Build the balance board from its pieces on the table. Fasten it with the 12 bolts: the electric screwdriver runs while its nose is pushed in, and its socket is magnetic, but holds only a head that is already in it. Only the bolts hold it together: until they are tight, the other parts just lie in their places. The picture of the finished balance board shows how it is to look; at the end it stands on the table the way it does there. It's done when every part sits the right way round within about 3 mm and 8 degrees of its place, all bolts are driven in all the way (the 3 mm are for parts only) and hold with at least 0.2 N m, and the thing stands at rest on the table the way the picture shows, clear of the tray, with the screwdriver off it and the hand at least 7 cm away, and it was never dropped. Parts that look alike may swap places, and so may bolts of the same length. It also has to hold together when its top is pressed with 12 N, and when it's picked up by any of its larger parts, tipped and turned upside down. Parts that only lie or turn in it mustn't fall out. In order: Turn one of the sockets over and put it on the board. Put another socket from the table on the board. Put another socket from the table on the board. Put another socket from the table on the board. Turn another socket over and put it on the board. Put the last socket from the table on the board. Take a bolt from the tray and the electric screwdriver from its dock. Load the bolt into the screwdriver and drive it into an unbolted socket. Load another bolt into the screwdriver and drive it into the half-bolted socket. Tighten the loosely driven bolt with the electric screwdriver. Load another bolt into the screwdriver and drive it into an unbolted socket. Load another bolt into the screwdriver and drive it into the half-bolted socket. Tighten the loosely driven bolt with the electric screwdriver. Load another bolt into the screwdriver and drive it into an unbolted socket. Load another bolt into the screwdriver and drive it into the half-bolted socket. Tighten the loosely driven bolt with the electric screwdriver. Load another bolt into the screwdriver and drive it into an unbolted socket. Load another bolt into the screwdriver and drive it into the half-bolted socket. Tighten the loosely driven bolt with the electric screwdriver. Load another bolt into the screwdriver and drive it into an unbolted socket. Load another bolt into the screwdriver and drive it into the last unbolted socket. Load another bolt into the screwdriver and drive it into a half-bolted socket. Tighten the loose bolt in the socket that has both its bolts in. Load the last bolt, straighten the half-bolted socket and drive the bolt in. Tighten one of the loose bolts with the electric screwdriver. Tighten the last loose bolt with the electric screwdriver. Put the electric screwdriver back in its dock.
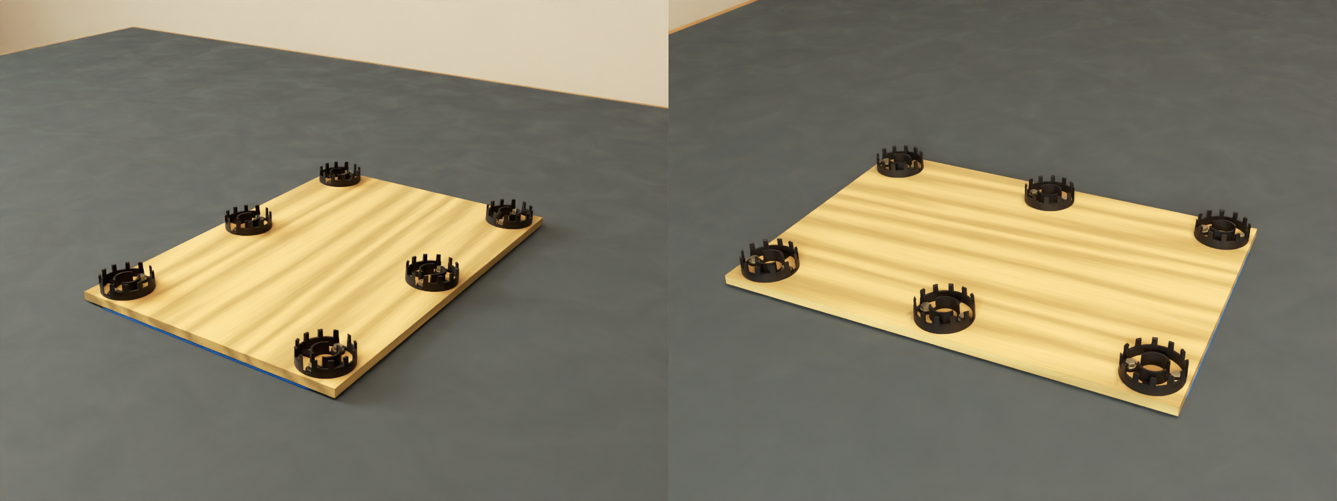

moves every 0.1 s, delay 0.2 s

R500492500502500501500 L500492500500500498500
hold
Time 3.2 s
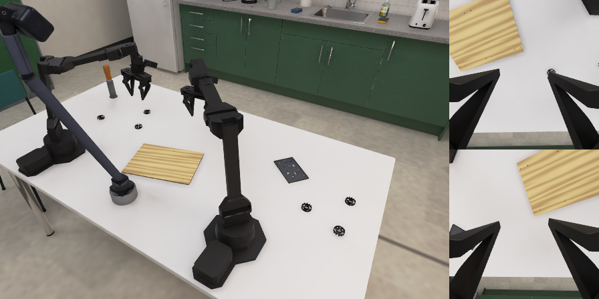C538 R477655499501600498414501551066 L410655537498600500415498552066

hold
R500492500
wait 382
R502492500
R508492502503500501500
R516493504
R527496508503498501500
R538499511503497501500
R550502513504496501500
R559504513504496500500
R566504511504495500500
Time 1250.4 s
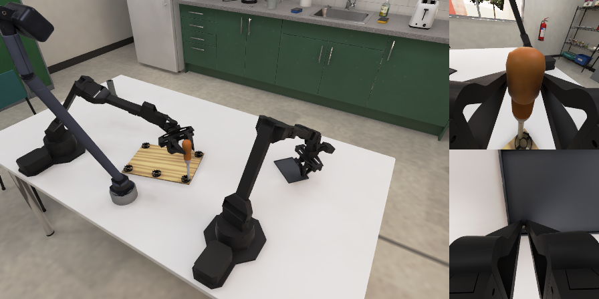C538 R590716478504600502465500594006 L470678461559523423421497439037

hold
R502492502502500498508
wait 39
R501491502
R500489503502500498500
R497488503
R494488502503500498500
R492489502
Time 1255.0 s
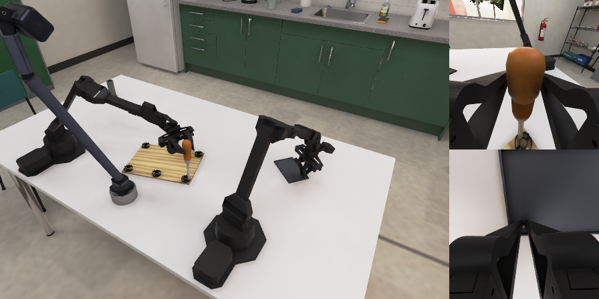C538 R590716478504600502465500594006 L470678461559523423421497439037

R492489503
R494489503503500498514 L502471500
R495488504502500498505 L504469501
L505466500
R498488504502500498500 L504464499
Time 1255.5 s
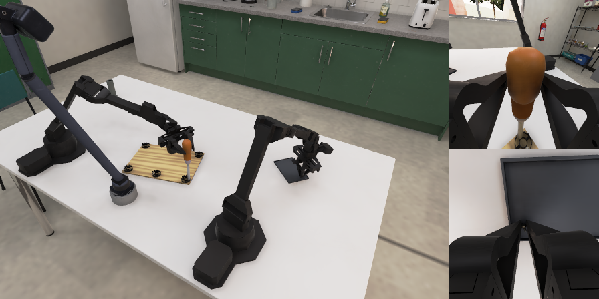C538 R587716477504600502465499594011 L470678461559523423421497439037

L504465498
L503467498
R500487505 L502468498
R502483507503500497500 L499471499
R504479508503499497500 L498473499
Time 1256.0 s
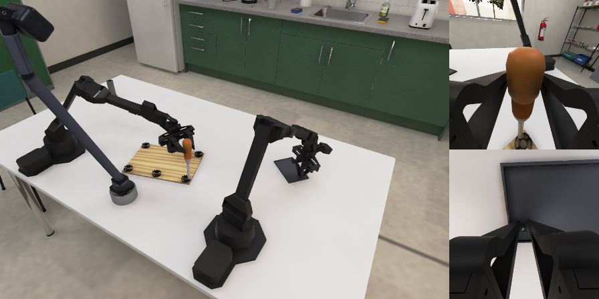C538 R587716477504600502465500594011 L470676461559524423421496439037

R507475507504497497500 L497475499
R510475507503494496503 L497475499
R512481507503490497500 L497476499
R513487507502488497495 L497477499
R513489506502489498500
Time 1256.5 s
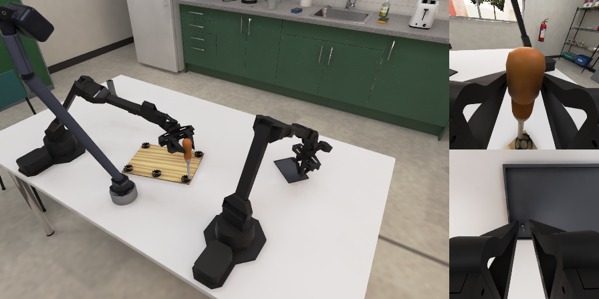C538 R587714478504600502461500592014 L470676461560522423421497438037

R511492505501492498500
R509493504
hold
hold
hold
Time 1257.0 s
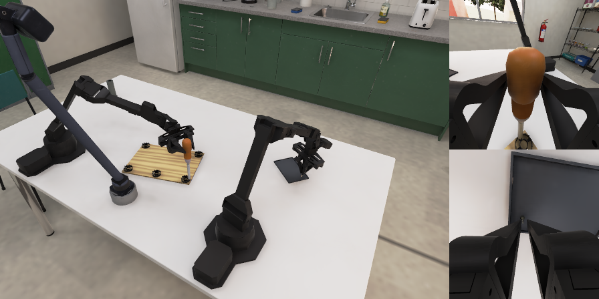C538 R589713479504600502450500587008 L470676461560522423421497438037

hold
hold
hold
hold
hold
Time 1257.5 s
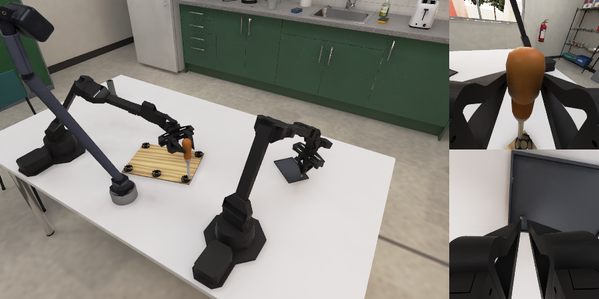C538 R589712479504600502450500587008 L470676461560522423421497438037

hold
hold
hold
L498478499
hold
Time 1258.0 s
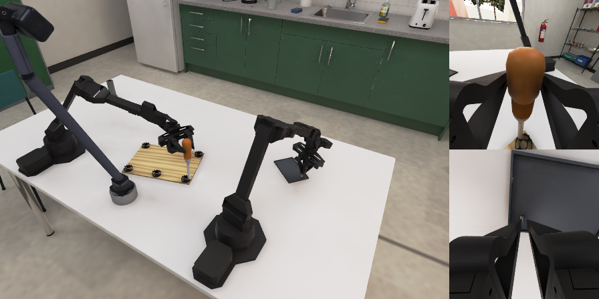C538 R589712479504600502450500587008 L470676461560522423421497438037

hold
hold
hold
hold
hold
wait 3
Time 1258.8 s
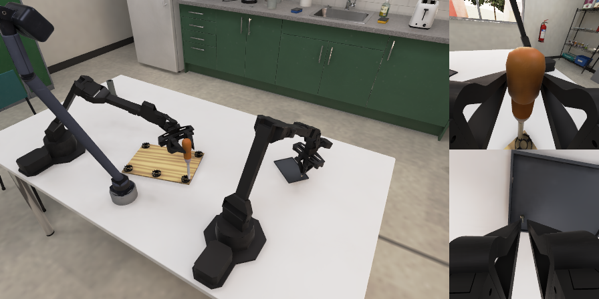C538 R589712479504600502450500587008 L470676461560522423421497438037

hold
hold
hold
hold
hold
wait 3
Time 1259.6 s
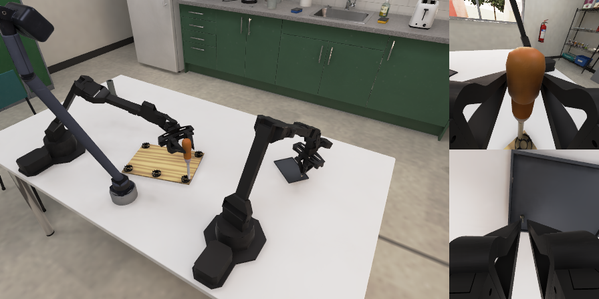C538 R589712479504600502450500587008 L470676461560522423421497438037

hold
hold
hold
L500475498
L503470496
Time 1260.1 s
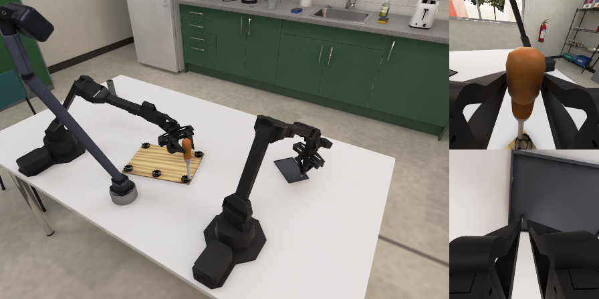C538 R589712479505600502450500587008 L470676461560522423421497438037

L503468496
L502466498
L500465499
L499464501
L499463502
L499462502
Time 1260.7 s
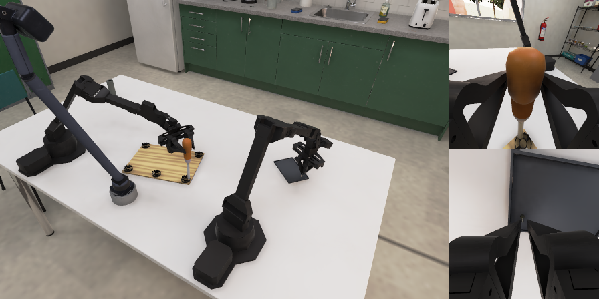C538 R589712479505600502450500587008 L470676461559524423421496438037

R506496503 L499464503
R507500503 L499467503
R508503503 L499470503
R507504502 L499473503
R506502501 L499474502
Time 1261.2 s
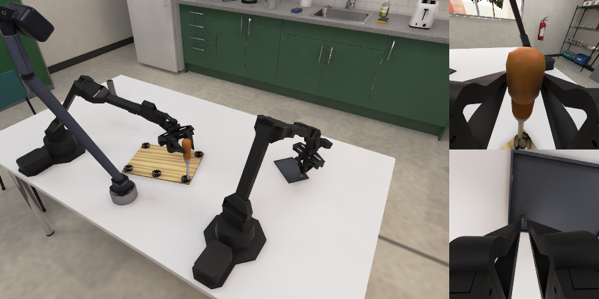C538 R589713479504600502450500587008 L470676461559524423421496439037

R504500500 L499475502
R502500499 L499476502
L500475502
L500475501
hold
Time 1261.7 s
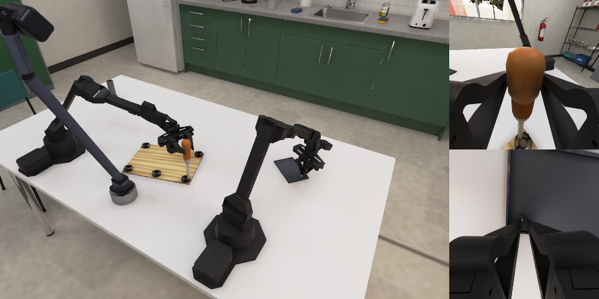C538 R590715479505600503450500587008 L469677461559523423421497439037

hold
hold
hold
hold
hold
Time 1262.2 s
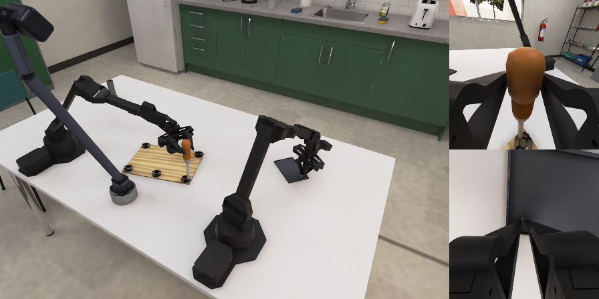C538 R590716479505600503450500587008 L469677461559523423421497439037

hold
hold
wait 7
L500474501
hold
hold
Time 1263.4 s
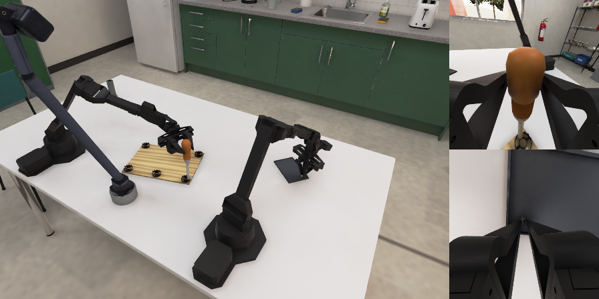C538 R590716479505600503450500587008 L469677461559523423421497439037

hold
hold
R503497499501500499492 L500475502
L500476503
L500478504
L500478504
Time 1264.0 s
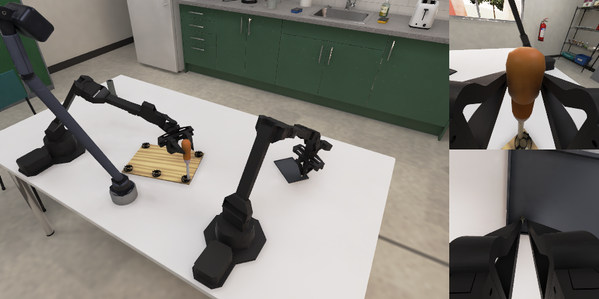C538 R590716479505600503450500587004 L469677461559523423421497439037

L500479504
hold
L500479503
hold
L500480502
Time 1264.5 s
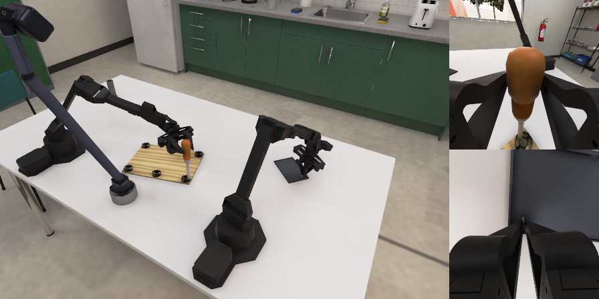C538 R590716478505600503450500587002 L469678462559522423421497439037

hold
hold
hold
hold
hold
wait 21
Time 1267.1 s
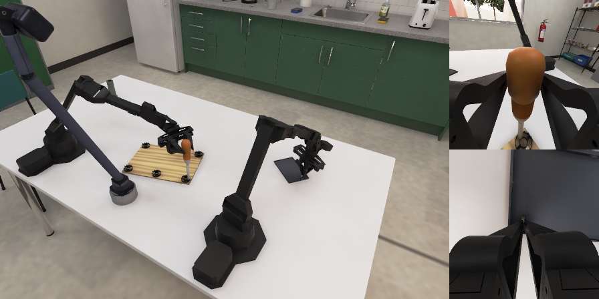C538 R590716478505600503450500587002 L469678462559522422421497439037

R504489503502499498500 L501486502499500498500
R507479505503499497500 L502493501500500499500
R506470507504500497500 L501500501500500500500
R504461509504501497500 L501506502501500501500
R498455514506503497500 L500511502
R489453518506505499500 L498514502501500502500
R475457525507506501500 L498515502
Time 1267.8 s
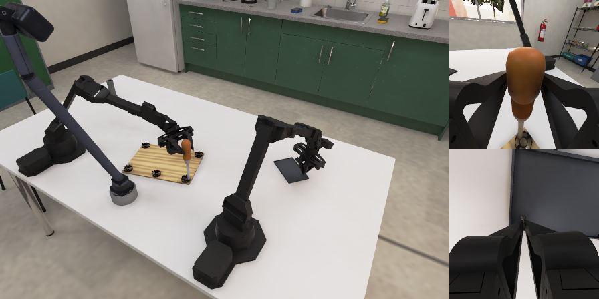C538 R590711479505600503451500587002 L469678462559522422421497439037

R462462532507508503500
R451470537507509505500
R443476538507511507500 L497514502
R439478537506511509500
R436478534506511510500
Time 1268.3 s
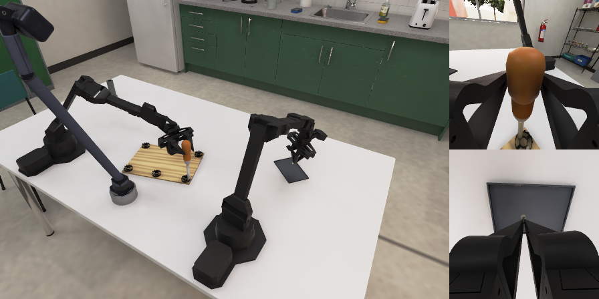C538 R578703487499600506461494592002 L469679462559522422421497439037

R433479530505511510500
R431480526504511511500
R430483522503511511500 L498514502
R430486518502511512500
R431486515501511512500
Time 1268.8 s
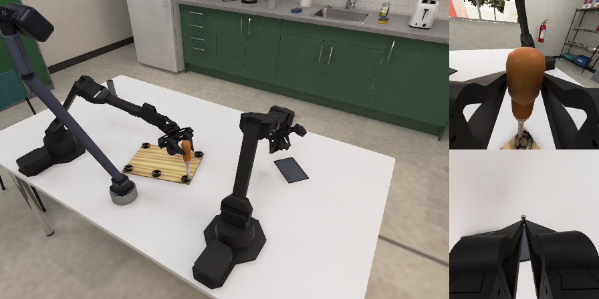C538 R553700499486598511478486597002 L469679462559521422421497439037

R432485514500512512500
R432485512500512511500
R432487510499511512500 L498514502
R432489506498511512500
R432490502496511512500
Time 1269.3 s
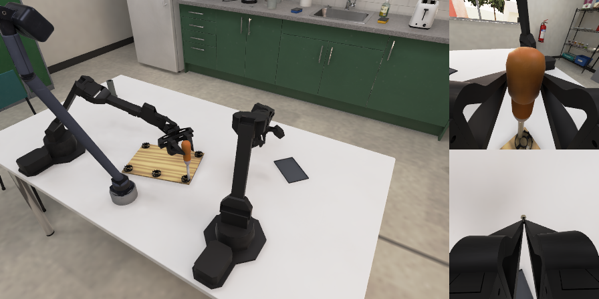C538 R524699504470595511499488599002 L469679462559521422421497439037

R432493497494511512500
R431496492492511512500 L498513501
R430500489491512512500 L498514501
R429502487490512511500
R434506488491510510500
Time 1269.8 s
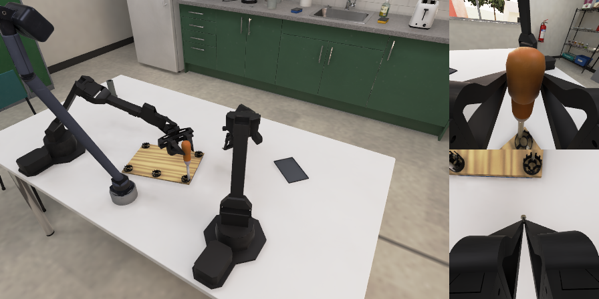C538 R501701503458590506514500599002 L469680462559521422421497439037

R440509490492508508500
R451516493494506506500
R461521495496505504500 L498514501
R470522497
R479521498500501501500
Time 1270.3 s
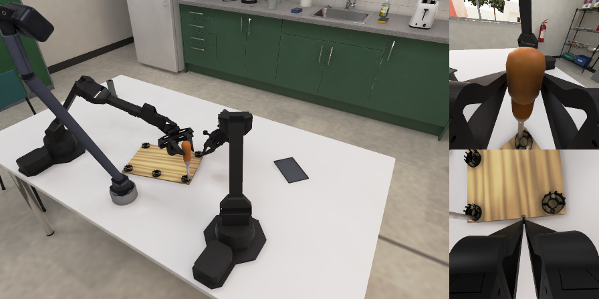C538 R478706499448586501525514596002 L469680462559522422421497439037

R486517499
R491511500
R495507500
R497504500
R498503499500499500500
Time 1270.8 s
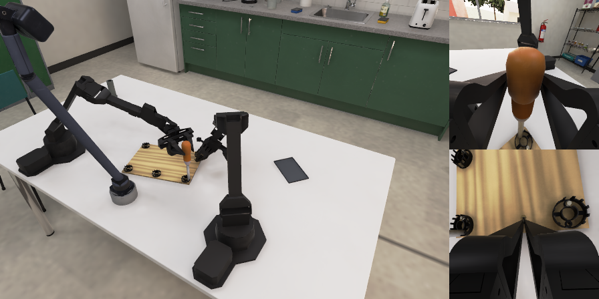C538 R471714498448585501527516595002 L469680462559521422421497439037

R498504499
hold
R498505498
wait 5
L499507500502500501500
L501488498501500498500
L502471497500500495500
L503462497499500494500
L502458497498500493500
L501453498
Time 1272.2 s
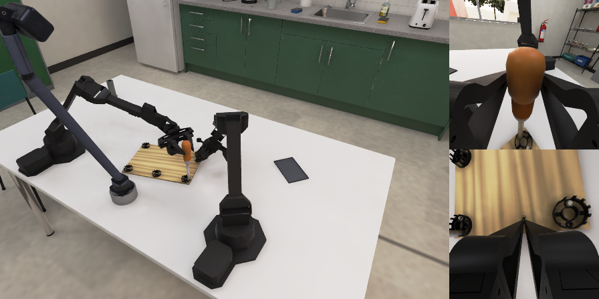C538 R471714498447585501527516595002 L469679462559522422421497439037

L501447499
L500440499497500492500
L500435500
L500432500
L500437500
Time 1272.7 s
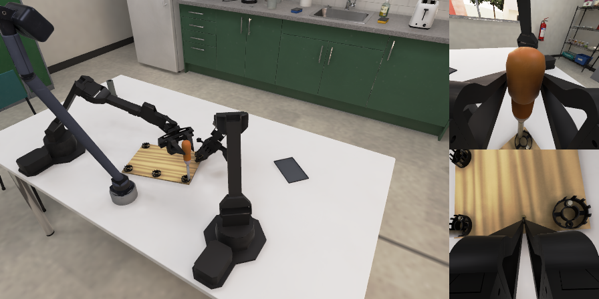C538 R471714498447585501527516595002 L469677462559523423421497439037

hold
hold
hold
hold
hold
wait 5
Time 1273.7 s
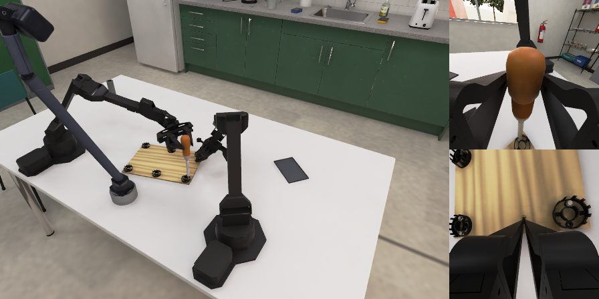C538 R471714498447585501527516595002 L469672462559522422421497439037

hold
hold
hold
hold
hold
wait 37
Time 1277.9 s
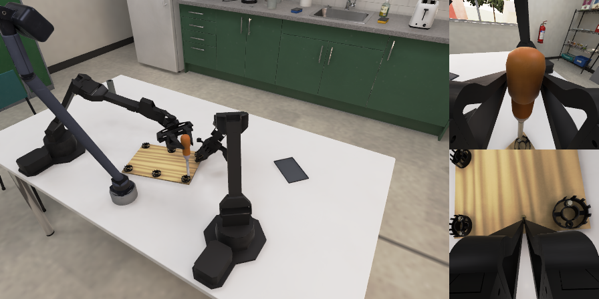C538 R471714498447585501527516595002 L469672462559521422421497439037

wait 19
L497461499
L493463497498500494500
L488463496
L483465495499501494500
L481466494
L482468496499501494500
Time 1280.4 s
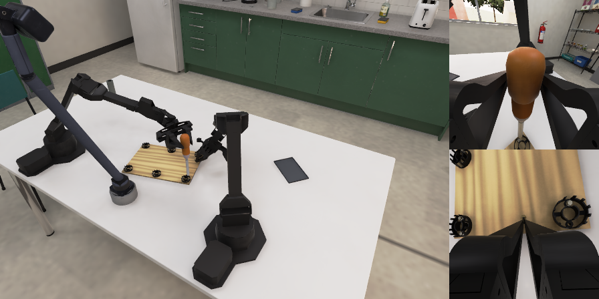C538 R471714498447585501527516595002 L468671462560521423421498439037

L488479499499501496500
L494490503499500498500
L497492504
L499490505
hold
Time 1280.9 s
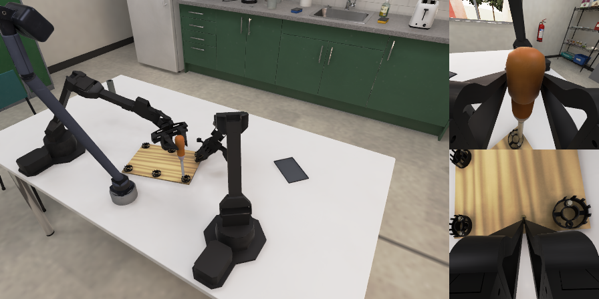C538 R471714498447585501527516595002 L463673461559523422420498440037

L501486504
L501485503
hold
hold
hold
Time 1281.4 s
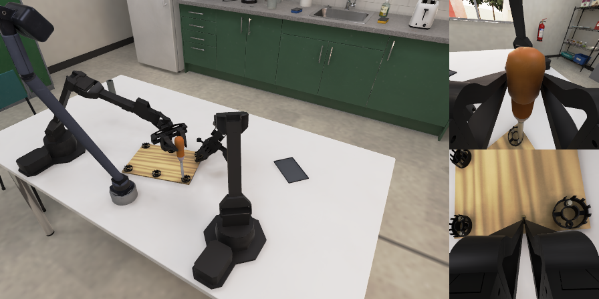C538 R471714498447585501527516595002 L463674462559523422420498439037

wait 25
L501485503
L500487505
L500488506
L500490507
L501489507
L502489505
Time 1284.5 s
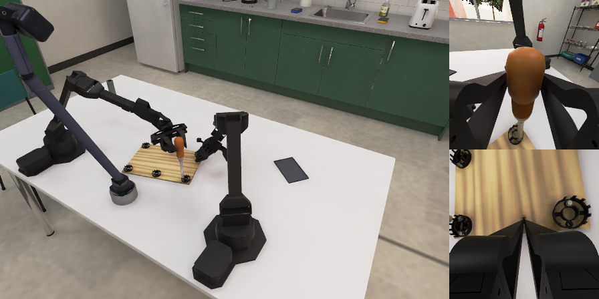C538 R471714498447585501527516595002 L462675462558523422420498440037

L502489503
L502489501
L502488500498500498500
L502487500
hold
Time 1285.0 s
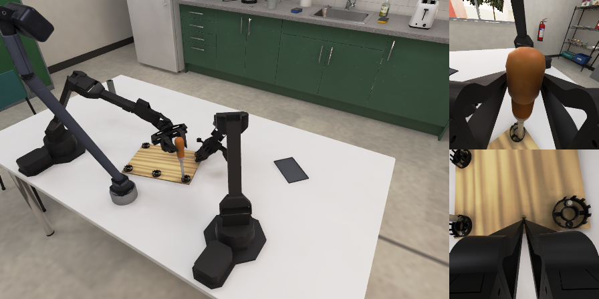C538 R471714498447585501527516595002 L463676463559523422420498439037

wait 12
L501483499
L500484499
L500485500
L499486500
hold
hold
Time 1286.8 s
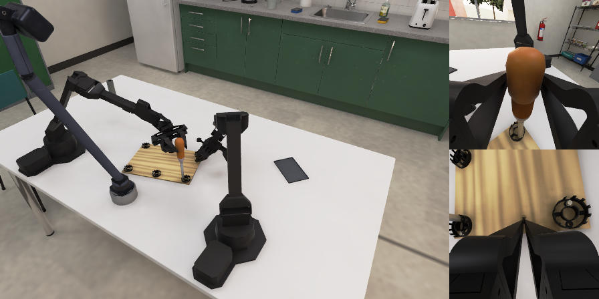C538 R471714498447585501527516595002 L463677463559523422421498439037

L500485500
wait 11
L501485500
L501489500499500498500
L502493500
L501499500500500499500
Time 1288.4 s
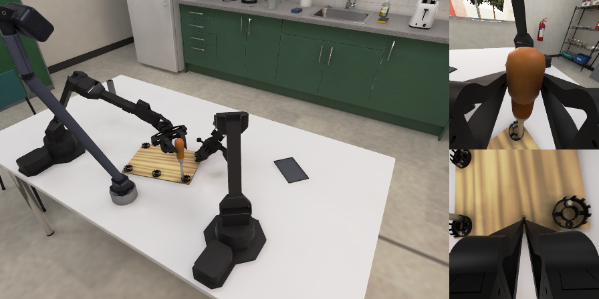C538 R471714498447585501527516595002 L462678463559523422421497439037

L500505499501500500500
L499508499501500501500
L498512499502500502500
L497513499
hold
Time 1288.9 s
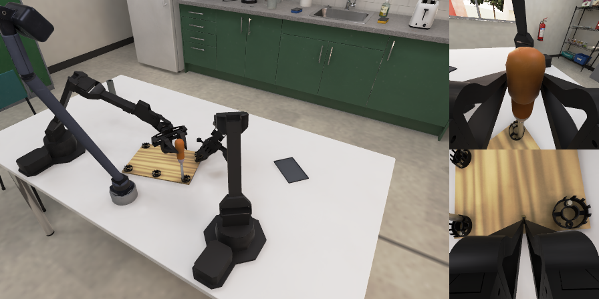C538 R471714498447585501527516595002 L462679464559523422421497439037

hold
L497511500
hold
L496511500
hold
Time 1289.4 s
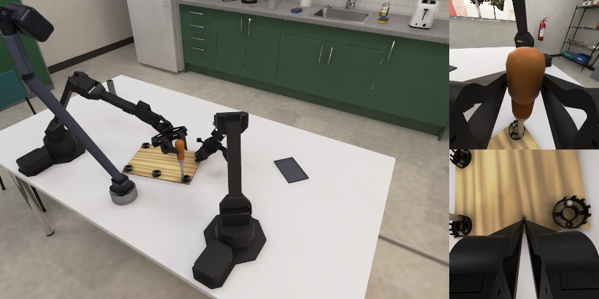C538 R471714498447585501527516595002 L462679463559523423421497439037

hold
hold
hold
L497511500501501502500
hold
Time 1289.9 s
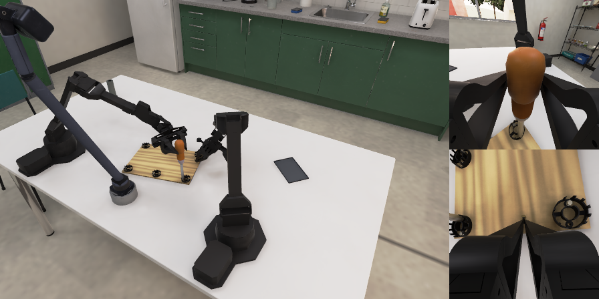C538 R471714498447585501527516595002 L462680463559523423421498439037

hold
hold
hold
L497511501
hold
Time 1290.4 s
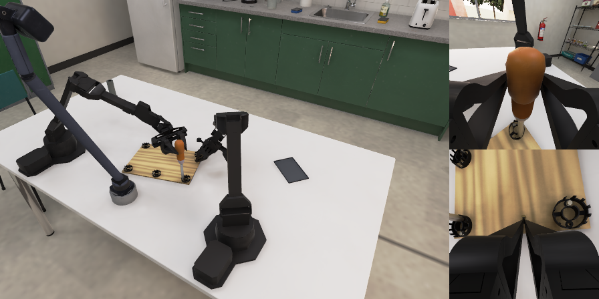C538 R471714498447585501527516595002 L462680463559523422421498439037

hold
hold
hold
hold
hold
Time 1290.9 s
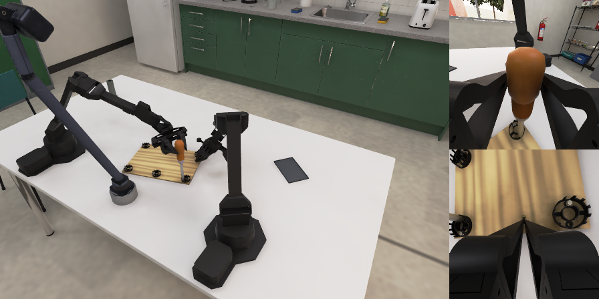C538 R471714498447585501527516595002 L462680463558523422420498439037

L498511500
hold
hold
L498511500
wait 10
L498510500
L499495500501500499500
L500477500499500496500
L501467500499500495500
L502461499498500494500
L502457499
L502451499
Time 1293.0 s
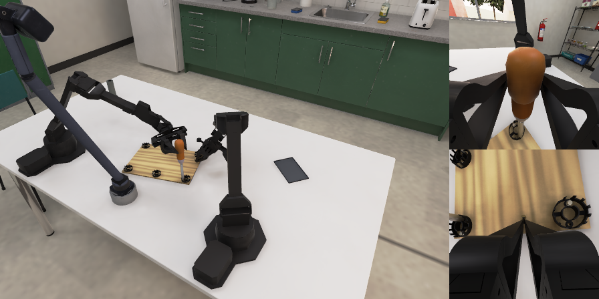C538 R471714498447585501527516595002 L462679464559523422420498439037

L502444499497499493500
L502438499
L501435499
L501441498
L500450498
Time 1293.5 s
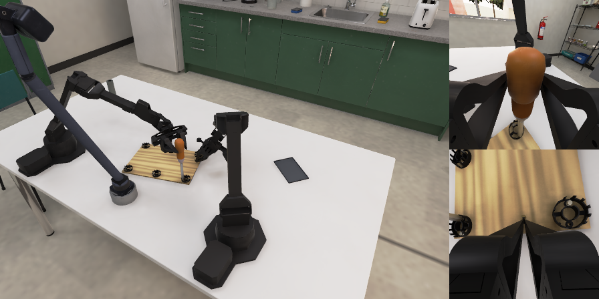C538 R471714498447585501527516595002 L462675463559524423421497439037

hold
hold
L501459498497500492500
hold
hold
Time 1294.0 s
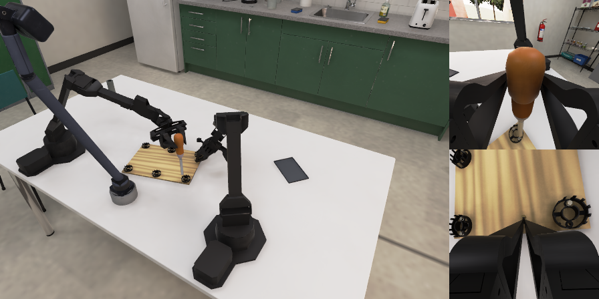C538 R471714498447585501527516595002 L462672463559523423421497439037

hold
hold
hold
hold
L500461498
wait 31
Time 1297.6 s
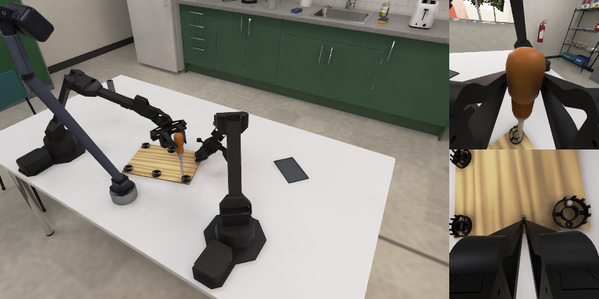C538 R471714498447585501527516595002 L463671463559522423421498439037

hold
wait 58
L500464499
L500460501
L499457504
L495457510498501494500
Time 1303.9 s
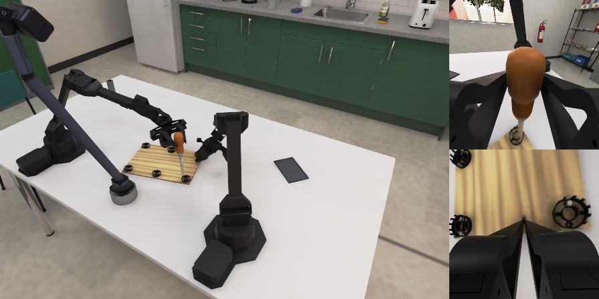C538 R471714498447585501527516595002 L463670463559522423421498439037

L491456517498503494500
L486457526499504494500
L483461534499506495500
L482465542500507496500
L484469547499507497500
